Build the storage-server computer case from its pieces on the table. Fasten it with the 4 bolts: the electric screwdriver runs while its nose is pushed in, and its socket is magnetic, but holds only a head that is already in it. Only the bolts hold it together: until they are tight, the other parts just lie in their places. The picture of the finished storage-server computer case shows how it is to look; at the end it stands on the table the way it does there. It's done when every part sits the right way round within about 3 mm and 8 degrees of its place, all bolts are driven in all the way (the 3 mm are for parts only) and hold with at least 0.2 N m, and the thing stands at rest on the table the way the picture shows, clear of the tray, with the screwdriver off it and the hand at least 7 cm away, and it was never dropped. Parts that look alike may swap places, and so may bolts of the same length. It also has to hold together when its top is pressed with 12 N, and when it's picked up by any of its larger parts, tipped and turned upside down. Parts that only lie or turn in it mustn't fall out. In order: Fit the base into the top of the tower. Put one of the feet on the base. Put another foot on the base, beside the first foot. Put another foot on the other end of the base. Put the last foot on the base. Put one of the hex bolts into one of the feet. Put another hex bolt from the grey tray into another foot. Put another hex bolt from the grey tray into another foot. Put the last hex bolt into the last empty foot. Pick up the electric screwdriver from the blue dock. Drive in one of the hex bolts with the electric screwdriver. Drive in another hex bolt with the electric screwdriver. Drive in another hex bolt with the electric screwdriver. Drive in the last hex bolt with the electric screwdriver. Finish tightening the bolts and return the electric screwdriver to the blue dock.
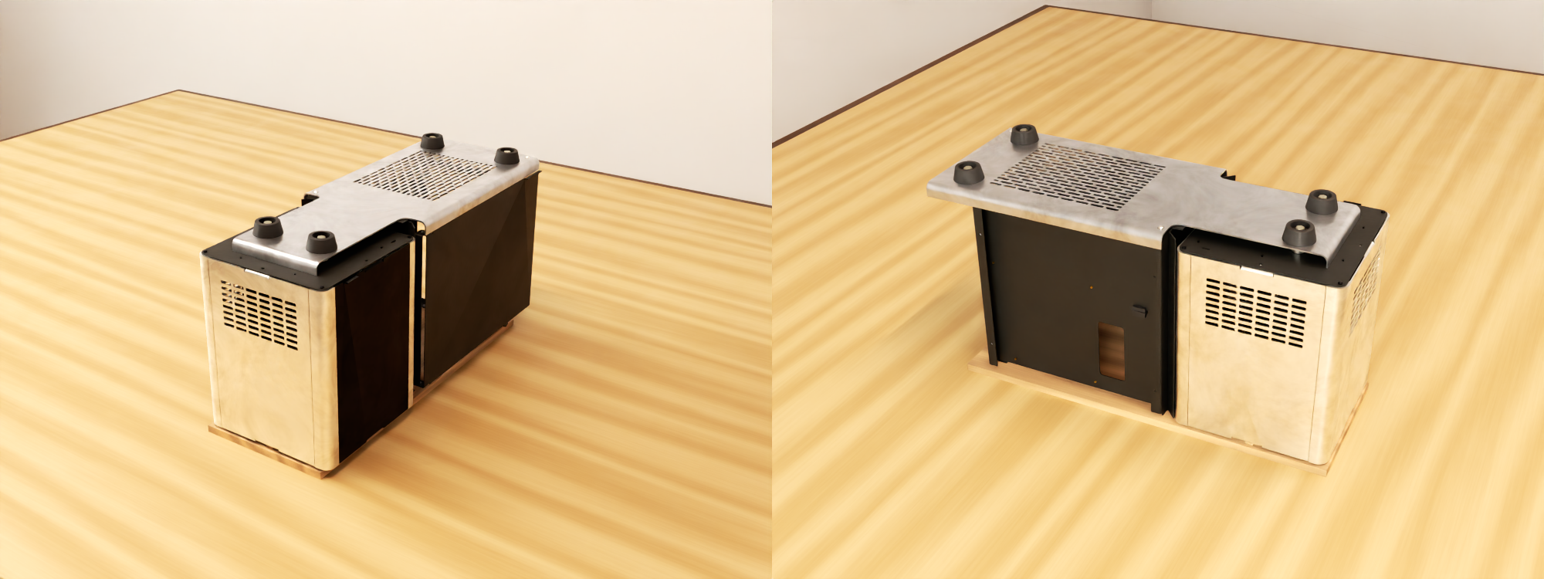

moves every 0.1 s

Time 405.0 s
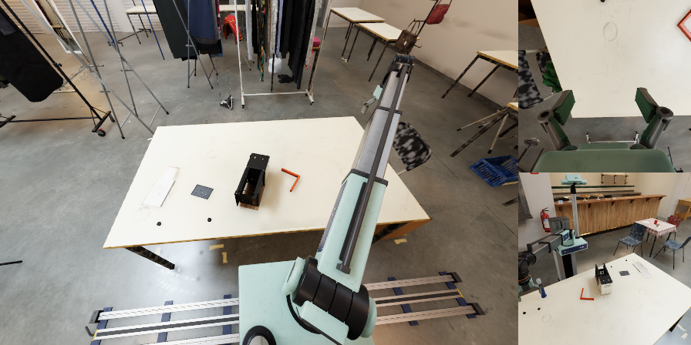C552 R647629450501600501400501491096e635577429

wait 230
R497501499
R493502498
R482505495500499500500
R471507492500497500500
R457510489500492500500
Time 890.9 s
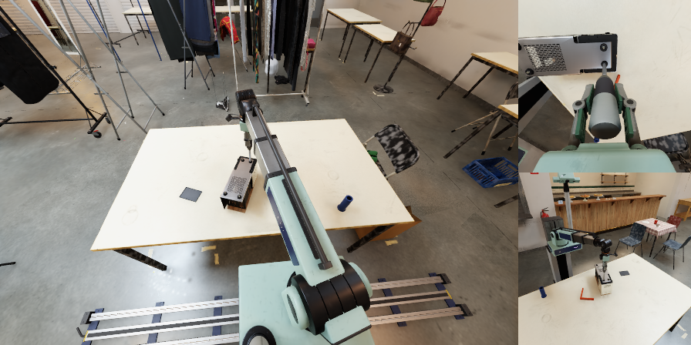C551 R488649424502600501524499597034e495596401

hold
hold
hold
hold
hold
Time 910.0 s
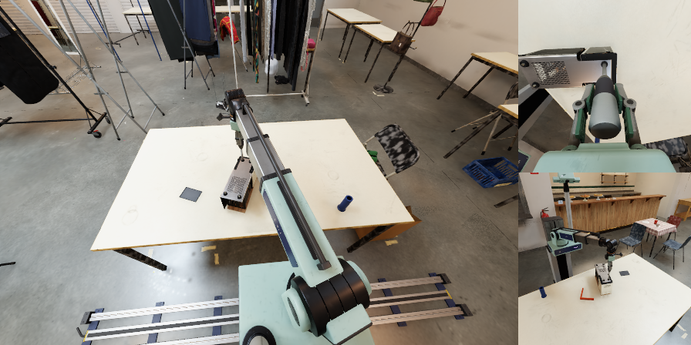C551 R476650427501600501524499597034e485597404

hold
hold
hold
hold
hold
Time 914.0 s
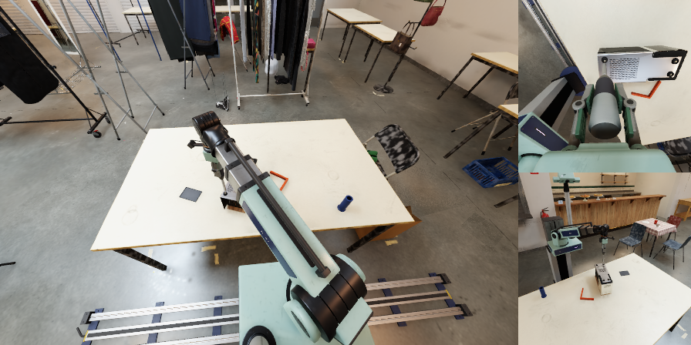C551 R460641368500600500524500597034e474591350

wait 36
R499502500
R498505500
R496510501
R495513501
R495513502
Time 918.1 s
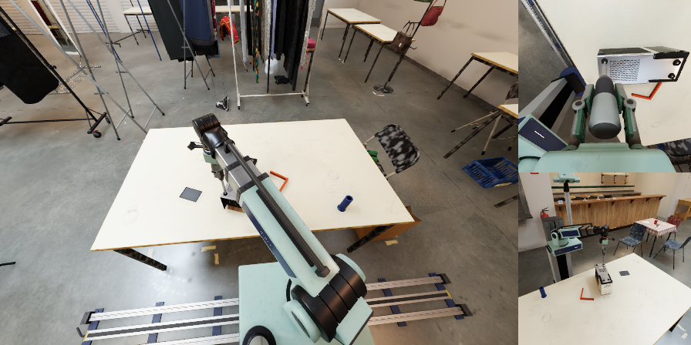C551 R459644369500600500524500597034e474593350

R496510502
hold
hold
hold
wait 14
R502499500
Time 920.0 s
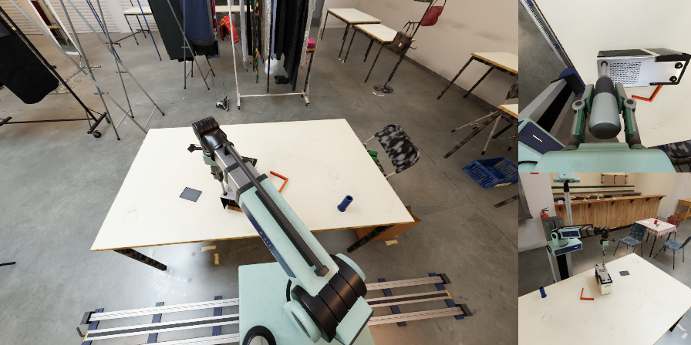C551 R458647369500600500524500597034e473595350

R503499501499500500500
hold
hold
hold
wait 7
R500500500
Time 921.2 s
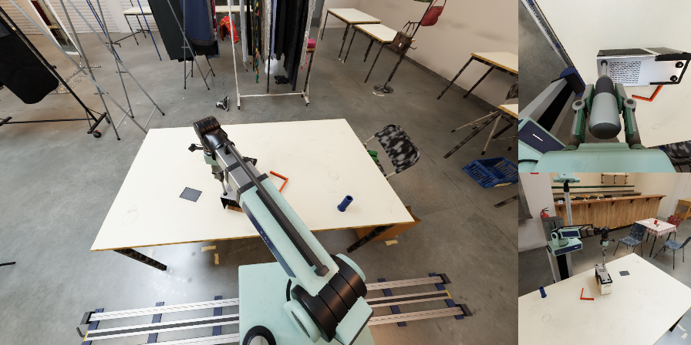C551 R459647369500600499524501597034e473595351

R500502500
R500503500
R500503499
hold
R500499500
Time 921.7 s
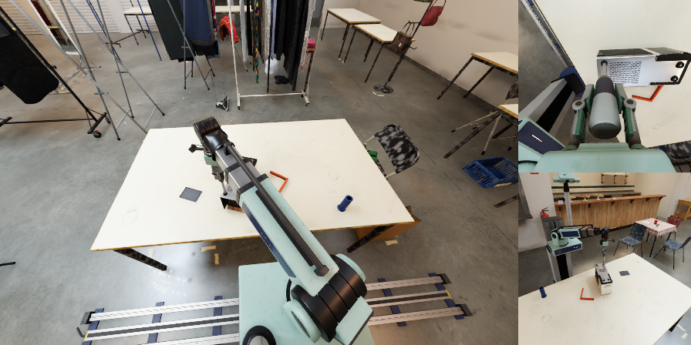C551 R459648369501600499524501597034e473596351

hold
hold
hold
hold
hold
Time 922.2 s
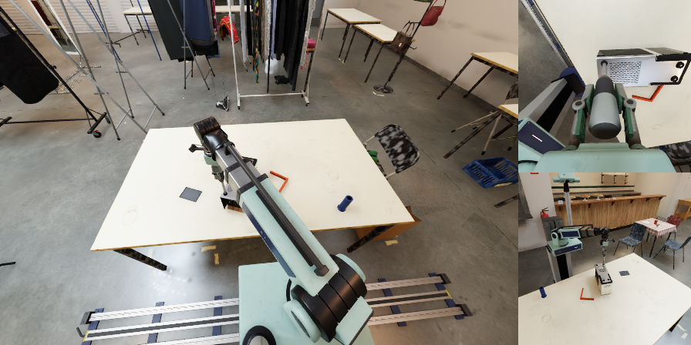C551 R459648369500600499524501597034e473596351

hold
hold
hold
R500499499
R499500498501500500500
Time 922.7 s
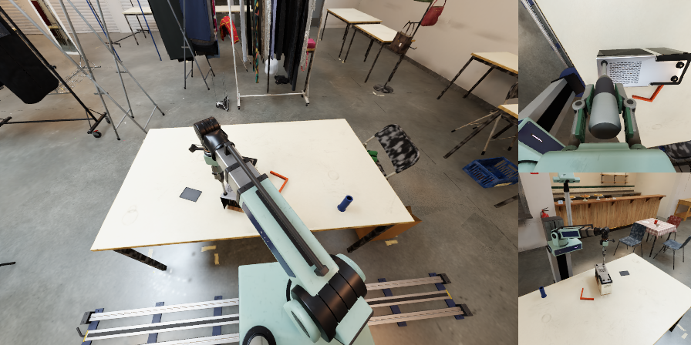C551 R459648369500600499524501597034e473596351

hold
hold
hold
hold
hold
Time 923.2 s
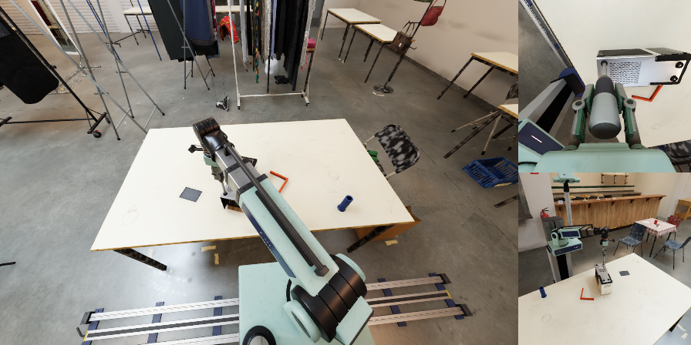C551 R459648369501600500524500597034e473596350

hold
hold
hold
hold
R500500500
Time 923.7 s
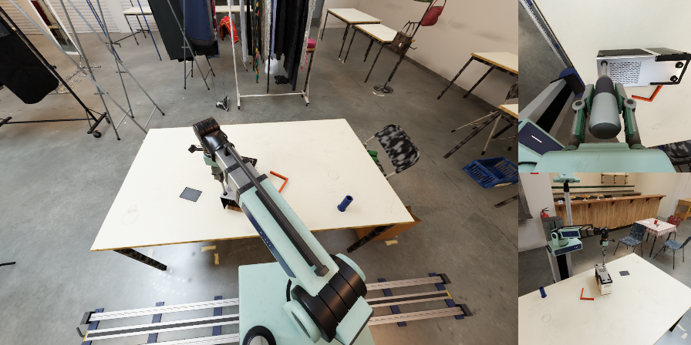C551 R459648369501600500524500597034e473596350

R500500501498500500500
hold
R500500501498500500500
hold
hold
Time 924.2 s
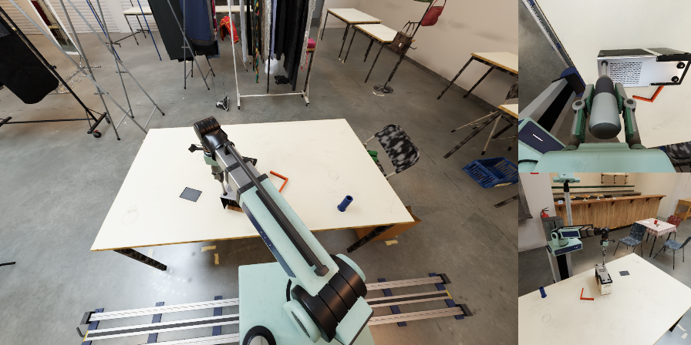C551 R459648369500600498524502597034e473596351

hold
hold
hold
hold
hold
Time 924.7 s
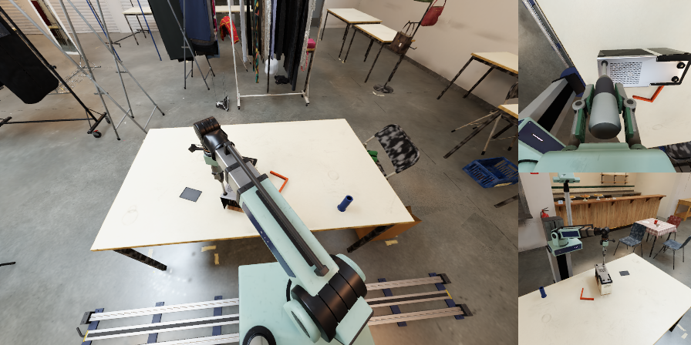C551 R459648369500600498524502597034e473596351

hold
R500501500
R500502500
hold
R500503500
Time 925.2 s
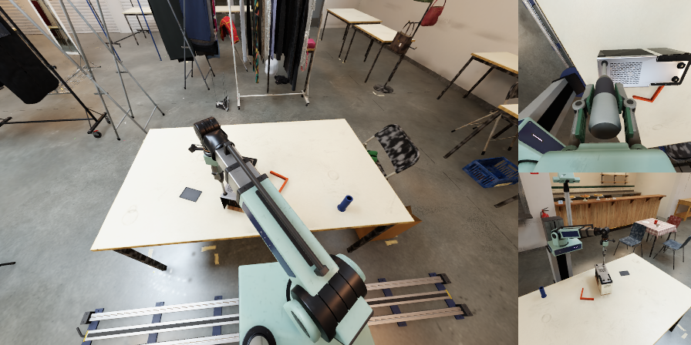C551 R459648369500600498524502597034e473596351

hold
hold
hold
hold
hold
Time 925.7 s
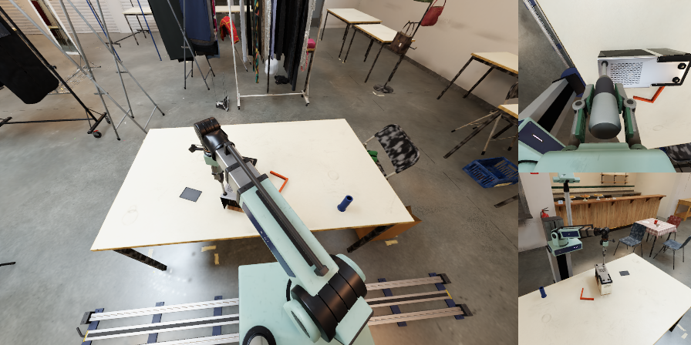C551 R458648369500600498524502597034e473596352

R501503501
hold
hold
hold
hold
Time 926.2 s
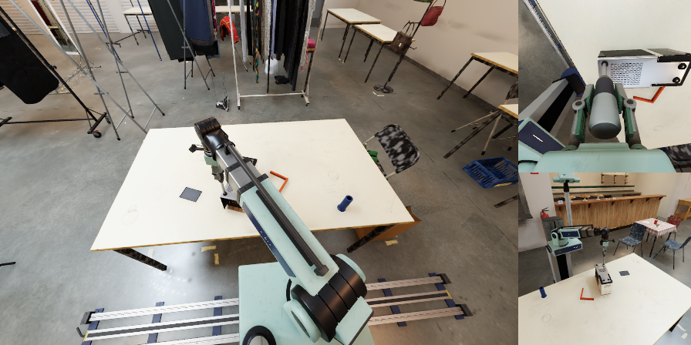C551 R458648369500600498524502597034e473597352

hold
R500503500
hold
hold
hold
